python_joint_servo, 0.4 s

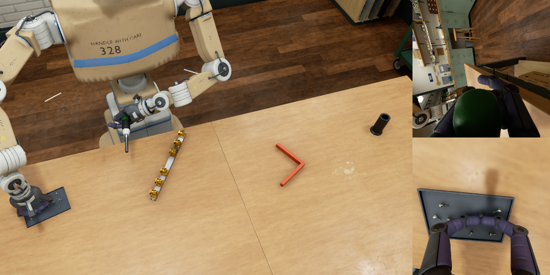R joints 99 39 -136 60 -55 25 -162, 463 -471 -1, 0 0 -100, 14 -99 0, 0, tips 0 -9 128, 0 6 129. L joints 44 9 -68 96 -49 -6 41, 242 -152 68, -23 -88 -43, 10 41 -90, 0, tips 0 2 140, 0 19 71. Torso joints 430. Base. Camera 1150 -151 1131, -54 24 -81, 40 92 1
right.servo_j([1.735, 0.684, -2.371, 1.039, -0.959, 0.428, -2.832])
right.gripper.move(0.000)
right.move_thumb(0.000, -0.009, 0.128)
right.move_index(0.000, 0.006, 0.129)
left.servo_j([0.771, 0.154, -1.183, 1.668, -0.860, -0.097, 0.714])
left.gripper.move(0.000)
left.move_thumb(0.000, 0.002, 0.140)
left.move_index(0.000, 0.019, 0.071)
torso.move(0.430)
base.move(0.000, 0.000, 0.000)

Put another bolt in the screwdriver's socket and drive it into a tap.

right.servo_j([1.777, 0.705, -2.362, 1.093, -0.986, 0.405, -2.814])
right.move_thumb(0.000, 0.000, 0.125)
right.move_index(0.000, -0.006, 0.122)
left.servo_j([0.773, 0.155, -1.183, 1.676, -0.862, -0.106, 0.719])
left.move_thumb(0.000, -0.004, 0.138)
left.move_index(-0.001, -0.011, 0.020)
